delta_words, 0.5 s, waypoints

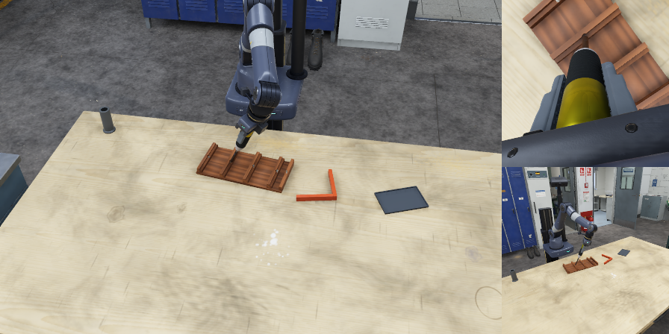R -43 1086 1358, -32 91 27, 66 0 76, 35. Base. Camera 1256, -1 67 74, 100 2 0

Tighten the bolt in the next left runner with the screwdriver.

R up 9 tipaway 0 close 35 B500500500
